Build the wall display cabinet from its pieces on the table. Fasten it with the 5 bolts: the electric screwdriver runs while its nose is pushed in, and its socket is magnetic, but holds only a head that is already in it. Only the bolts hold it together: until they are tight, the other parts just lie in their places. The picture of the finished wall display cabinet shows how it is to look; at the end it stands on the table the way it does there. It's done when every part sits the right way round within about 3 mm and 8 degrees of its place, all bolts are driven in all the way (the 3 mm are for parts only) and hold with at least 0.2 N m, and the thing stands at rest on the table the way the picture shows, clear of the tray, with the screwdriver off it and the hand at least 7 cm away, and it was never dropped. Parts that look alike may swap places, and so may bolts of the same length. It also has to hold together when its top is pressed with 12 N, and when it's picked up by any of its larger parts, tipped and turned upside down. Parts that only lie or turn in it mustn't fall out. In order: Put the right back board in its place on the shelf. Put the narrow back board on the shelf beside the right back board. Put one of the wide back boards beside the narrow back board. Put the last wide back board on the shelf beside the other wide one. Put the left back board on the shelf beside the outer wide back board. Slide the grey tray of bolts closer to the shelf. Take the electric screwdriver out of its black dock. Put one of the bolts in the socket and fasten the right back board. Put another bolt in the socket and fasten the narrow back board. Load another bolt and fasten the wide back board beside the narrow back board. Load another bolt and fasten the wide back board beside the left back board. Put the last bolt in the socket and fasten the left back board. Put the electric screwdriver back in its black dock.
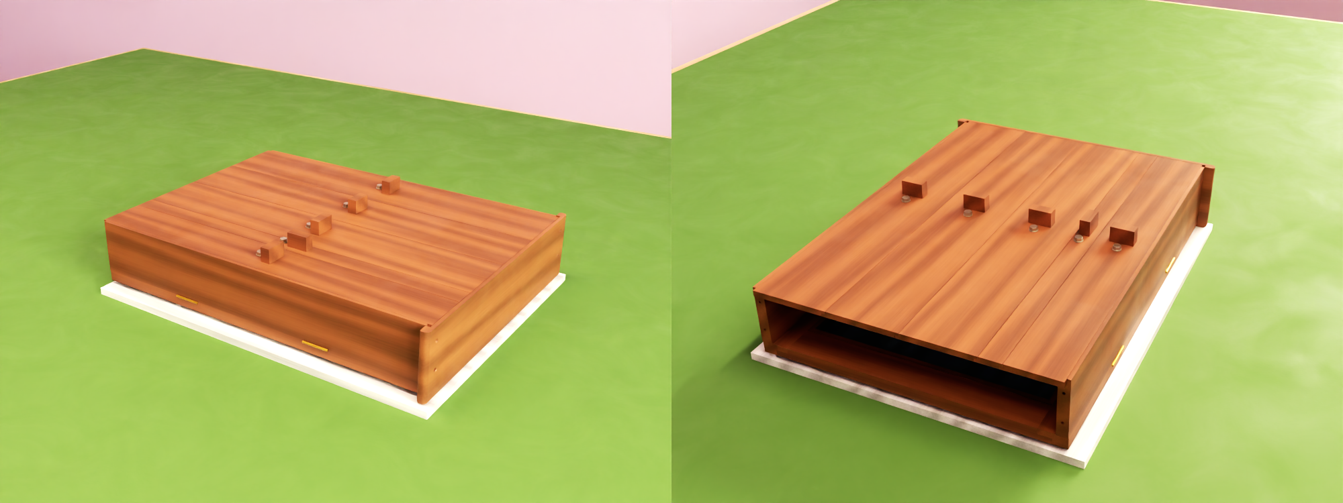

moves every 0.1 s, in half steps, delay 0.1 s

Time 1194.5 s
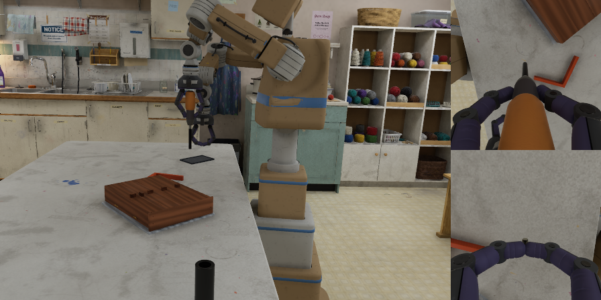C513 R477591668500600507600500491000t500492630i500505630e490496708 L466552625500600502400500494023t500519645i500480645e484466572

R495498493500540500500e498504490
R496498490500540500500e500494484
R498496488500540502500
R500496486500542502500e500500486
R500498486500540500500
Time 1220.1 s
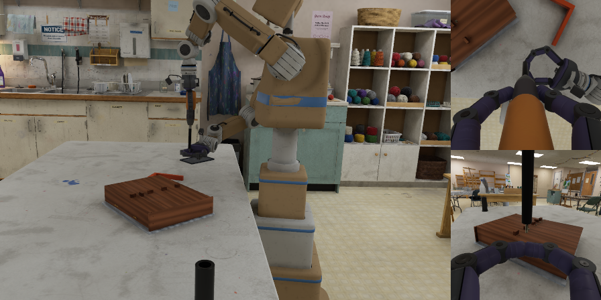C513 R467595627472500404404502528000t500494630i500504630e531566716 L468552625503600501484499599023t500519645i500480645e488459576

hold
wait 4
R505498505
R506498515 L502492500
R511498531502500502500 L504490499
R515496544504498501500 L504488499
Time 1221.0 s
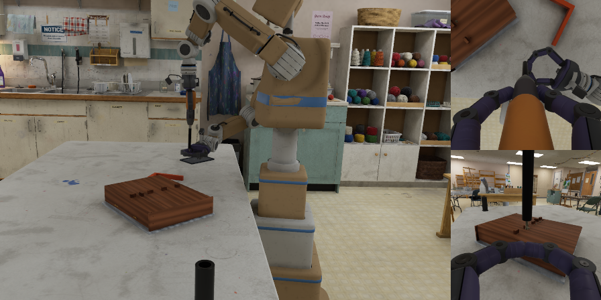C513 R468595629472500404404502528000t500494630i500504630e532566717 L468552625503600502484499599023t500519645i500480645e489459576

R519492556509494505500 L502488498500498500500
R517486560515488508500 L499490494500494500500
R516476562522482511500t500501499i500498499 L500496486500488500500
R514466565530476514500t500499499i500501499 L498502476500478500500
R514460567537472517500t500497500i500505500e459436573 L495510466500468500500
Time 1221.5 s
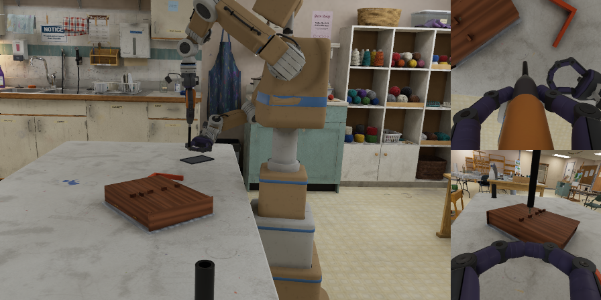C513 R472592645481513403402492518000t500493630i500504630e534562730 L467551624503600502477499597023t500519645i500480645e489458575

R514458567539470518500t500496500i500506500 L496516458500460500500
R513456569541470518500t500495500i500507500 L493516453500454500500
R513452569543470518500i500505500 L492514447500452500500
R514452567543468518500t500495500i500506500 L491510445500450500500
R515456560541468518500 L494510446500450500500
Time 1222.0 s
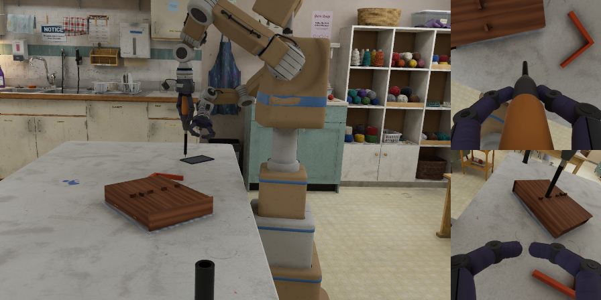C513 R474581664500547412404475487007t500487630i500511630e524544747 L464555613502600503442499581023t500519645i500480645e485461565

R515456560541468518500e455410521 L494508450498450500500e496510462
R516456562541468518500e457398521 L492508451498450500500
R514458567543470518500e462394516 L494508448500450500500
R513458569543470518500e467396509 L496510448500450500500
R514456567543468518500e472400502 L496508448500450500500
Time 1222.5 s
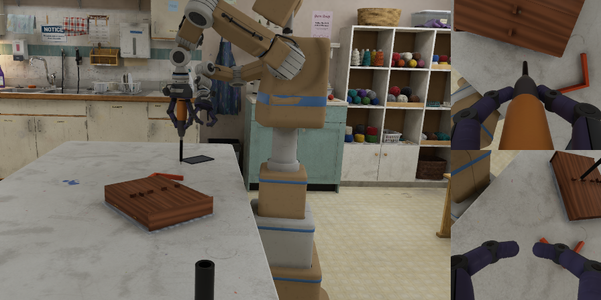C513 R477571680510574433415471456014t500484630i500515630e515521755 L461558601501600503414499550023t500519645i500480645e484464553

R516454564543468518500e477402497 L496508450500450500500
R518452564543470518500e485400492 L494508450500452500500e503510467
R518452564543470518500 L495510454500458500500
R516452562543470520500 L496516462500464500500
R519460560543470518500 L500528474498474500500
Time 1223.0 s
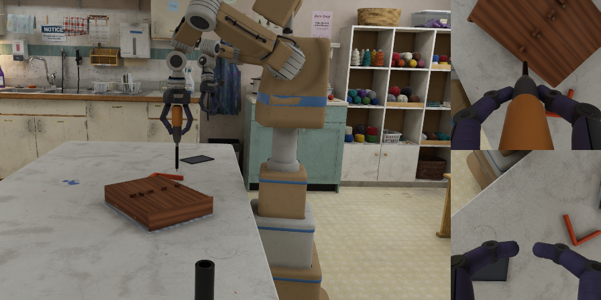C513 R481558699508596472438483424014t500484630i500515630e512496756 L459562587500600503400500505023t500519645i500480645e485467542

R516460554539474516500 L498526484498482500500
R513470543530480512500 L501522494
R508480527519486507500e503450481 L502514498500496500500
R504488512510494502500 L502504500
hold
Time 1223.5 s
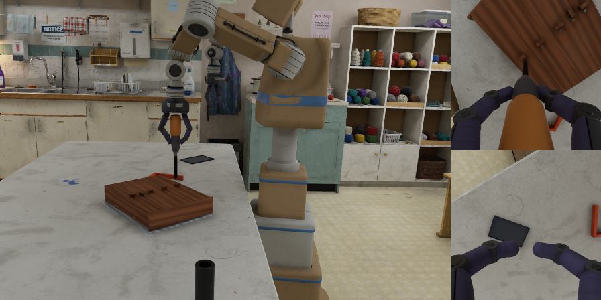C513 R483551710499600499454499411014t500484630i500515630e515476753 L458569584500600502400500493023t500519645i500480645e484472540

hold
R504498499
hold
hold
hold
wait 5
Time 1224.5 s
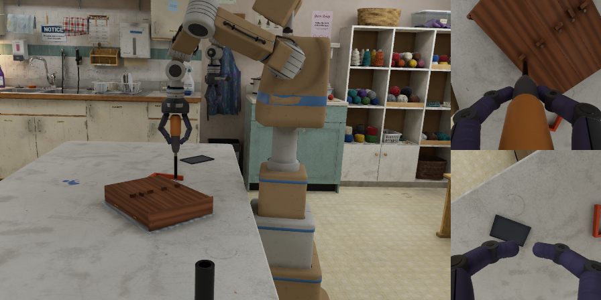C513 R483551710499600500454500411014t500484630i500515630e515475752 L458569584500600502400500493023t500519645i500480645e484472540

hold
hold
hold
hold
hold
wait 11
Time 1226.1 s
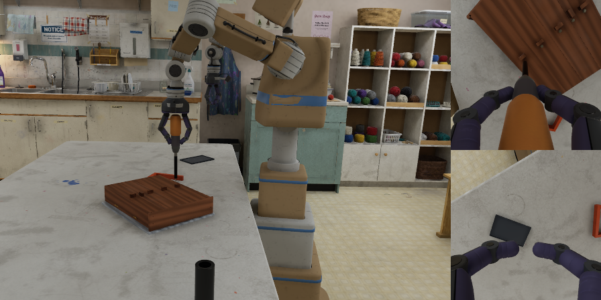C513 R483551710499600500454500411014t500484630i500515630e515475752 L458569584500600502400500493023t500519645i500480645e484472540

hold
hold
hold
hold
hold
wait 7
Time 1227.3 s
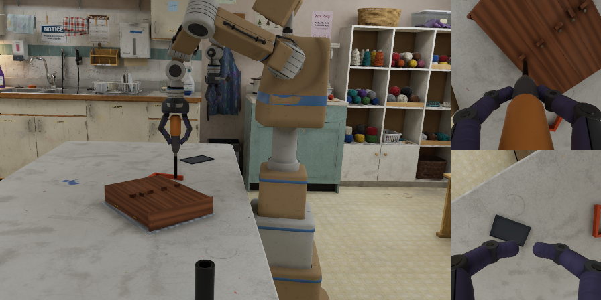C513 R483551710499600500454500411014t500484630i500515630e515475752 L458569584500600502400500493023t500519645i500480645e484472540

hold
hold
hold
hold
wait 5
L502498502
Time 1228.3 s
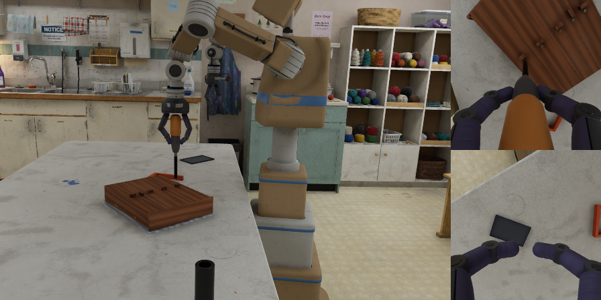C513 R483551710499600500454500411014t500484630i500515630e515475752 L458569584500600502400500493023t500519645i500480645e484472540

L502504500
L500508500e495520497
L500508500
L502504500
L504500499
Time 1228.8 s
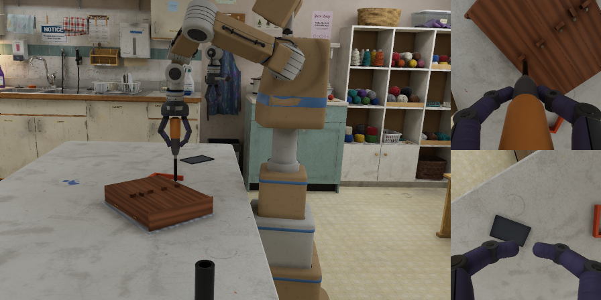C513 R483551710499600500454500411014t500484630i500515630e515475752 L457572584500600502400500493023t500519645i500480645e483475539

L504500499
L502500500
L502500500
hold
hold
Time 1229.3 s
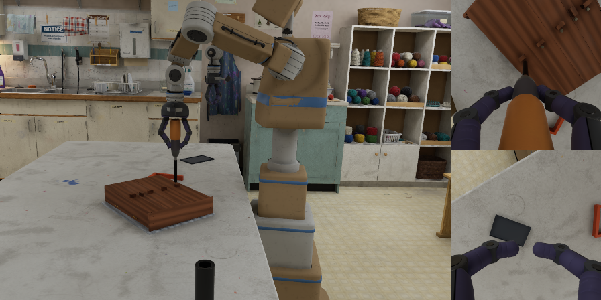C513 R483551710499600500454500411014t500484630i500515630e515475752 L458573584500600502400500493023t500519645i500480645e483476539

hold
hold
hold
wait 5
L502496500
L502498500
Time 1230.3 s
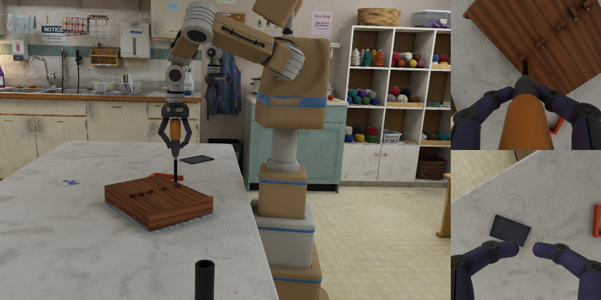C513 R483551710499600500454500411014t500484630i500515630e515475752 L458573584500600502400500493023t500519645i500480645e483476539

hold
L502498498
L502500498
L502502500
L502502500
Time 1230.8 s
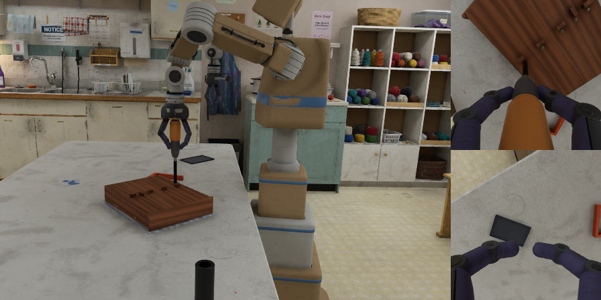C513 R483551710499600500454500411014t500484630i500515630e515475752 L457574584500600502400500493023t500519645i500480645e482477539

L502502500
L502496500
hold
hold
hold
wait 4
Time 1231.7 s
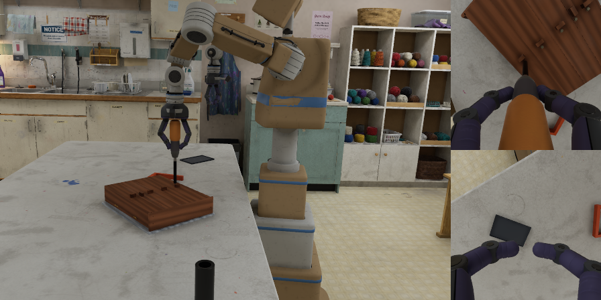C513 R483551710499600500454500411014t500484630i500515630e515475752 L457574584500600502400500493023t500519645i500480645e482477540

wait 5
L504494499
L504494497
hold
hold
L502496500
L502498500
L502502500
L504502499
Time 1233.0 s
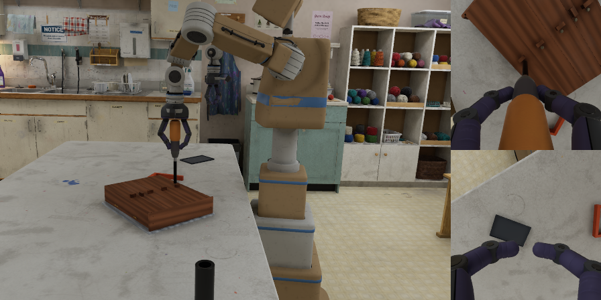C513 R483551710499600500454500411014t500484630i500515630e515475752 L457574584500600502400500493023t500519645i500480645e482477539

L502496500
hold
L502496500
hold
hold
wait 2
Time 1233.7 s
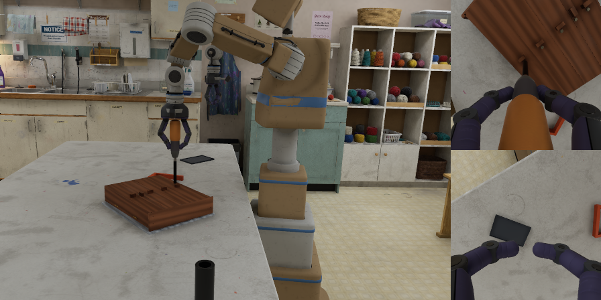C513 R483551710499600500454500411014t500484630i500515630e515475752 L457574584500600502400500493023t500519645i500480645e482477539

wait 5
L504494499
hold
L504492501
hold
hold
hold
L504498497
L504500497
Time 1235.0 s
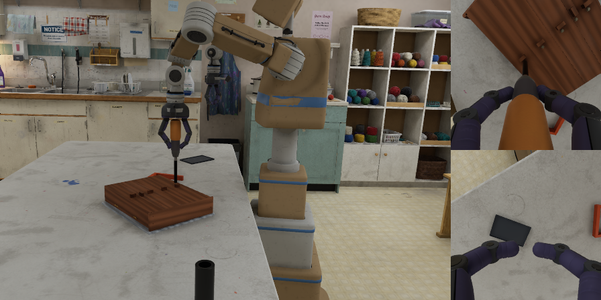C513 R483551710499600500454500411014t500484630i500515630e515475752 L458573584500600502400500493023t500519645i500480645e482477539

L504502499
L502504500
L502506500
L502494500
hold
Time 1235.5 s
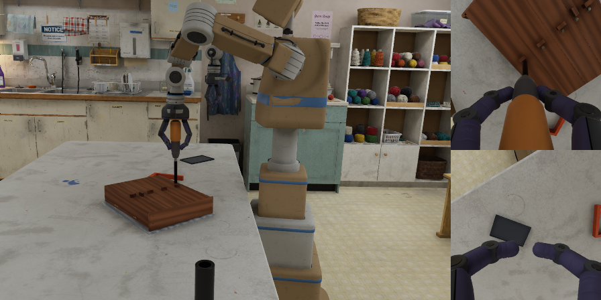C513 R483551710499600500454500411014t500484630i500515630e515475752 L458574584500600502400500493023t500519645i500479645e482477539

hold
hold
hold
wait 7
L502494500
L500492500
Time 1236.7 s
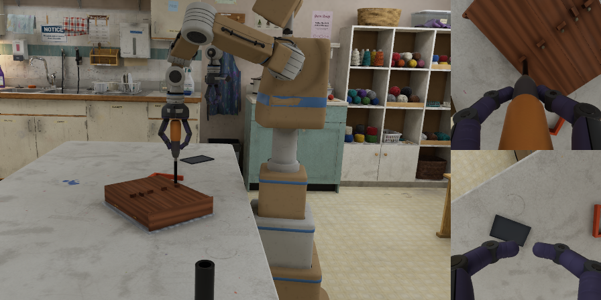C513 R483551710499600500454500411014t500484630i500515630e515475752 L458574584500600502400500493023t500519645i500480645e482477539

hold
hold
L504498499
hold
L504500499
L502502500
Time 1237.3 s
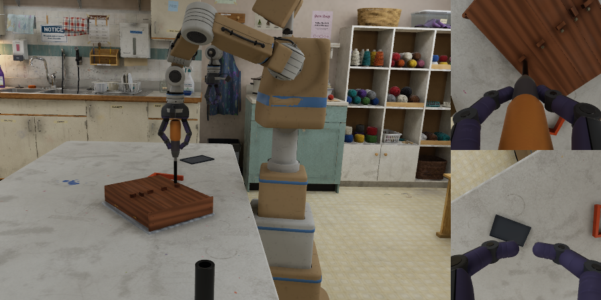C513 R483551710499600500454500411014t500484630i500515630e515475752 L457573584500600502400500493023t500519645i500480645e482477539

L504502499
L502496500
hold
L502496498
hold
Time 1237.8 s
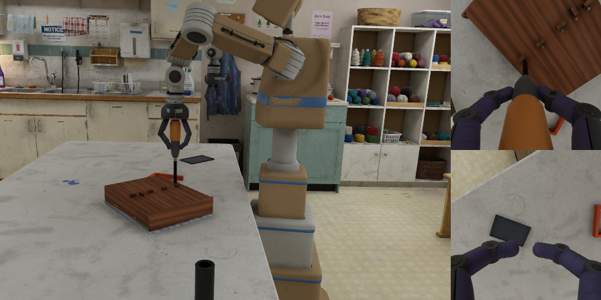C513 R483551710499600500454500411014t500484630i500515630e515475752 L457574584500600502400500493023t500519645i500480645e482477539

L504496499
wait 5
L504496499
hold
L502494500
hold
L502494500
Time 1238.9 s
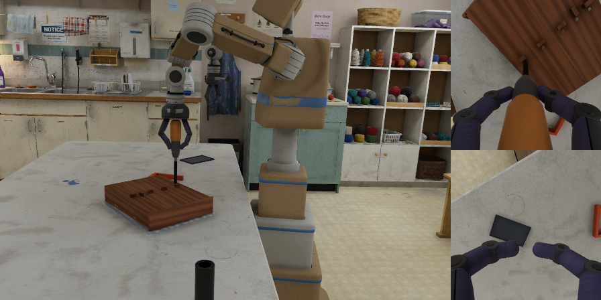C513 R483551710499600500454500411014t500484630i500515630e515475752 L458574584500600502400500493023t500519645i500479645e482477539

L502494502
hold
L502498500
L504500497
L504502497
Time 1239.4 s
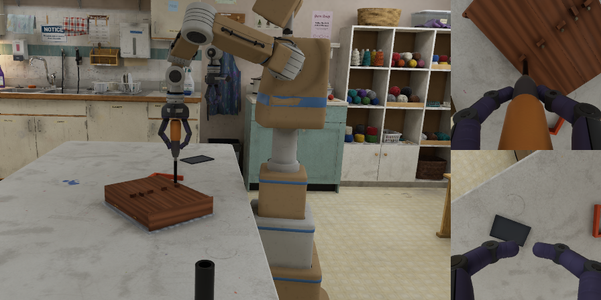C513 R483551710499600500454500411014t500484630i500515630e515475752 L458574584500600502400500493023t500519645i500479645e482477539

L504504499
L504504501
L504502501
L504500499
L504502497
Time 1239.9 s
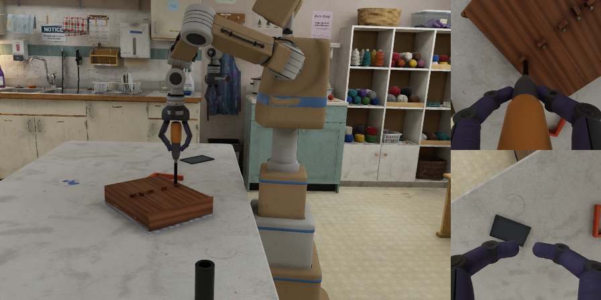C513 R483551710499600500454500411014t500484630i500515630e515475752 L458575584500600502400500493023t500519645i500479645e482478539

L502502498
L502494500
L502494500
hold
hold
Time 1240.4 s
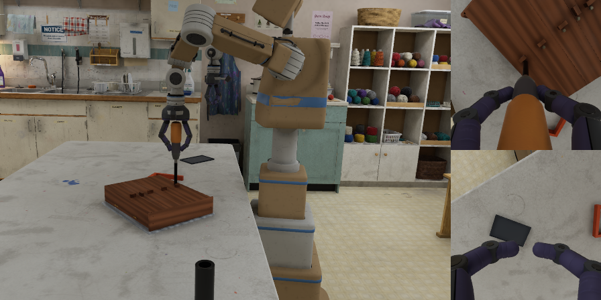C513 R483551710500600500454500411014t500484630i500515630e515475752 L458575584500600502400500493023t500519645i500479645e482478539

hold
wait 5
L504496497
L504496497498500500500
L504496499494500499500
hold
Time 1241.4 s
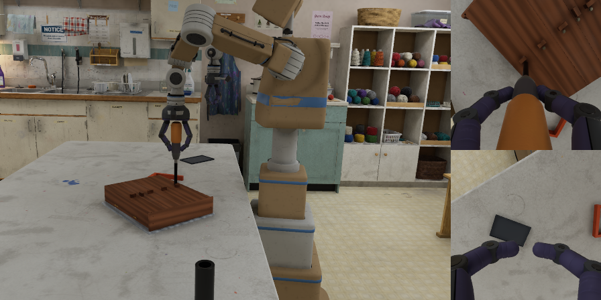C513 R483551710499600500454500411014t500484630i500515630e515475752 L458575584500600501400500493023t500519645i500479645e482478539

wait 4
L502496500
hold
Li500540477
L502498500
L502500500
L504502499
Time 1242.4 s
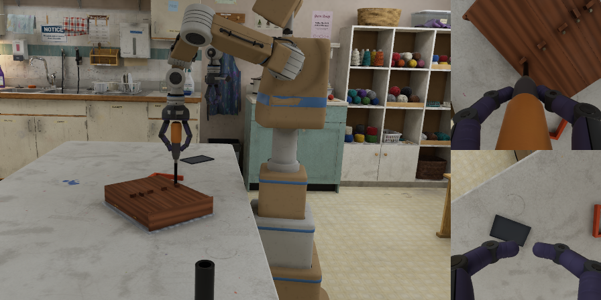C513 R483551710499600500454500411014t500484630i500515630e515475752 L458575584500600500400500493023t500519645i500479645e481478541

L504504497
hold
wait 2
L504504499
hold
hold
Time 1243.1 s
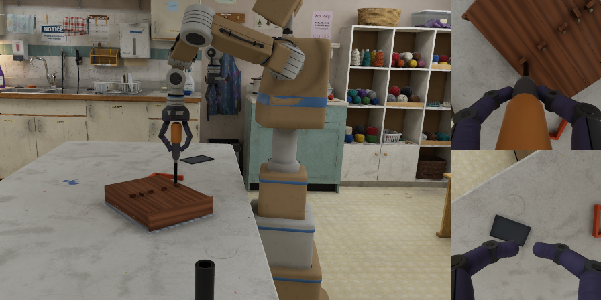C513 R483551710499600500454500411014t500484630i500515630e515475752 L458576584500600500400500493023t500519645i500479645e481478541

hold
hold
hold
hold
hold
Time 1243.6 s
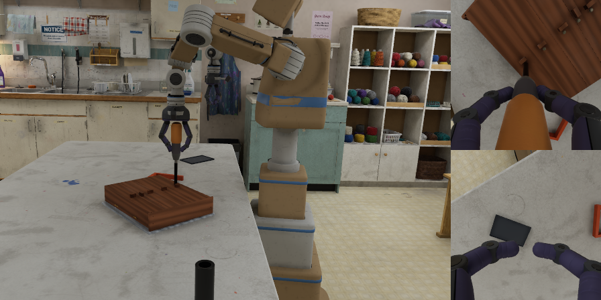C513 R483551710499600500454500411014t500484630i500515630e515475752 L458576584500600499400500493023t500519645i500479645e481478541

Le492544485
hold
L501504496
L502504498
L504508497
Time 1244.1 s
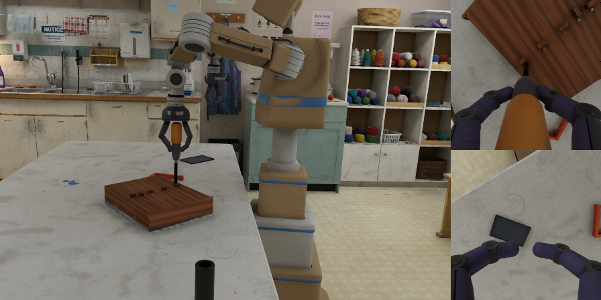C513 R483551710499600500454500411014t500484630i500515630e515475752 L458576584500600500400500493023t500519645i500479645e480483539

L504510497
L504510497
L504512497
L504512497
L504512497t500473487
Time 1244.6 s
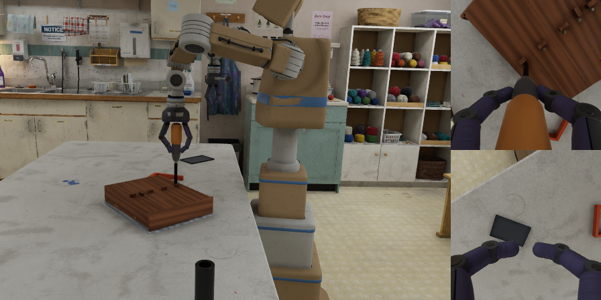C513 R483551710499600500454500411014t500484630i500515630e515475752 L458577584500600500400500493023t500518645i500479645e480484539

L504514497
L504514497
Lt500473486i500540479
L504514497
hold
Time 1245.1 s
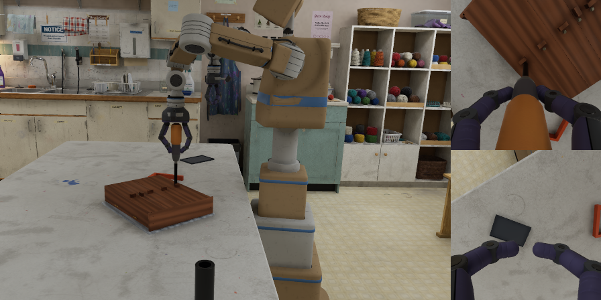C513 R483551710499600500454500411014t500484630i500515630e515475752 L458577584500600500400500493023t500518645i500479645e480484539

L506514497
hold
hold
L504516497
hold
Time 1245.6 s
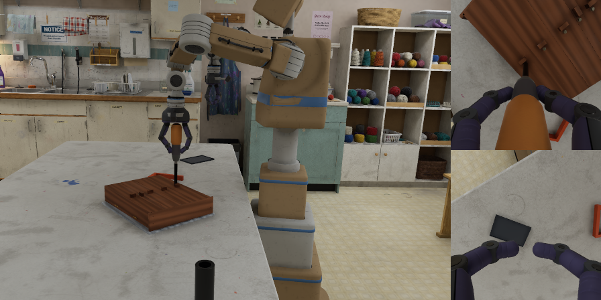C513 R483551710499600500454500411014t500484630i500515630e515475752 L458577584500600499400500493023t500518645i500479645e480484539

hold
hold
hold
hold
hold
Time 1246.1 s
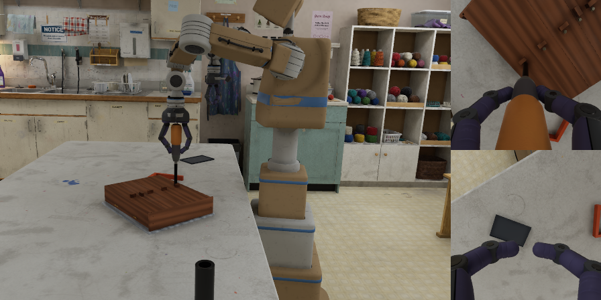C513 R483551710499600500454500411014t500484630i500515630e515475752 L458578584500600499400500493023t500518645i500479645e480485540

hold
hold
hold
L505514495
hold
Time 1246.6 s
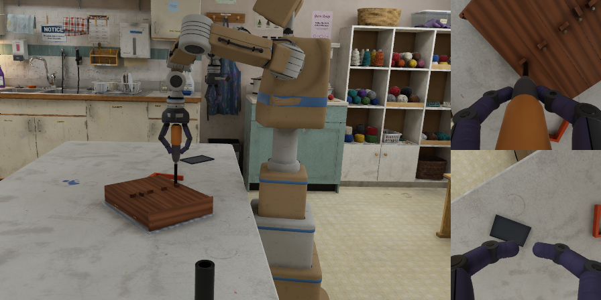C513 R483551710499600500454500411014t500484630i500515630e515475752 L458578584500600499400500493023t500518645i500479645e480485540

L504514499
L504514499
hold
hold
hold
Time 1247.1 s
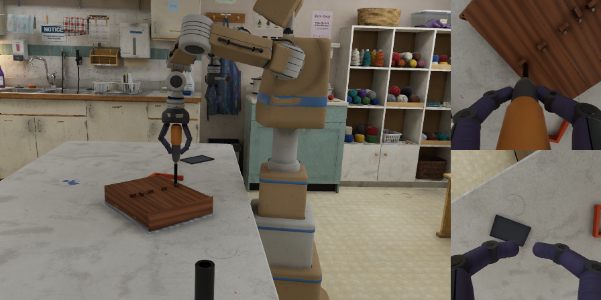C513 R483551710499600500454500411014t500484630i500515630e515475752 L458578584500600499400500493022t500518644i500479645e480485540

hold
Le493604479
Re498502498
Le500556488
hold
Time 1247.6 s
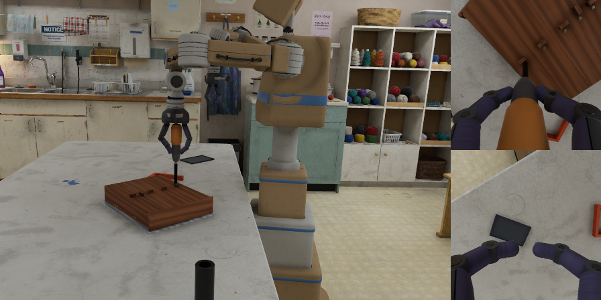C513 R483551710499600500454500411014t500484630i500515630e514474752 L458578584500600500400500493022t500518644i500479645e479496537

hold
hold
L505516495
hold
L505508495
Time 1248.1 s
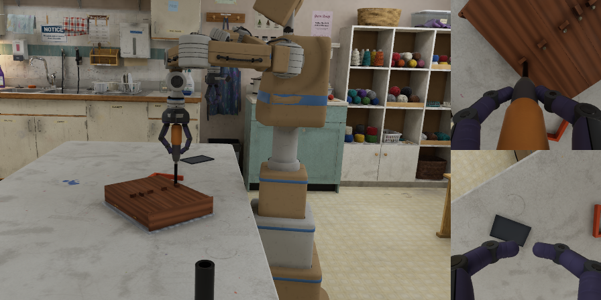C513 R483551710499600500454500411014t500484630i500515630e514475752 L458578584500600500400500493022t500518644i500479645e479496537

L505500495e498494502
Re498500498 L505488495500500498500e500480502
L503474495e502466502
L506454497i500540478e507452503
L504428501e509430507
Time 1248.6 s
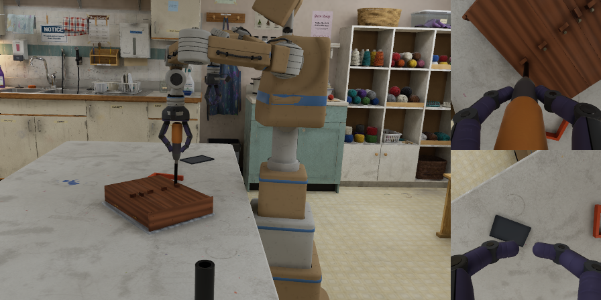C513 R483551710499600500454500411014t500484630i500515630e514475752 L458575584501600500400501493022t500518644i500479646e479493537

L504418501e514422510
L500416502e518420511
L500440500
hold
L502492500
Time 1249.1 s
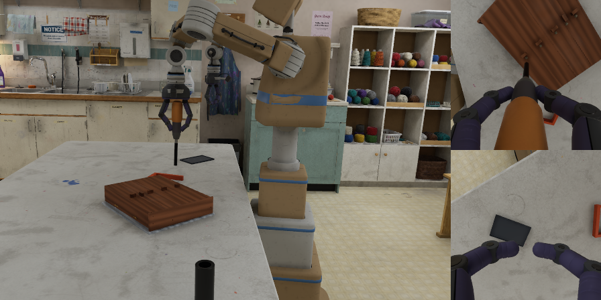C513 R483551710499600500454500411014t500484630i500515630e514475752 L458557584501600499400501493022t500518644i500479646e483475537

hold
hold
hold
hold
hold
L502496500
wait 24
Li500540477
hold
hold
hold
hold
hold
hold
hold
hold
hold
hold
Lt500474487
hold
hold
hold
hold
hold
hold
hold
hold
hold
hold
L504488499e503488506
L506468499e511468506
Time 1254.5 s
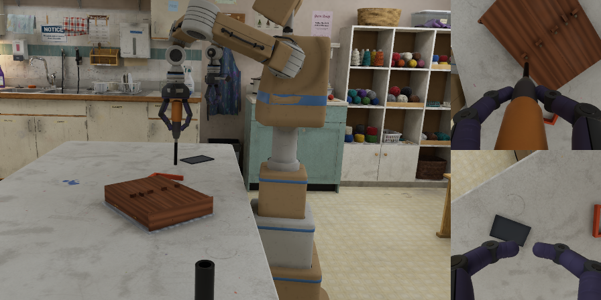C513 R483551710499600500454500411014t500484630i500515630e514475752 L458557584501600499400501493022t500518644i500479646e483475538

L510450496e519456503
L521450489e525456494
L526464482e524466488
L518480487
hold
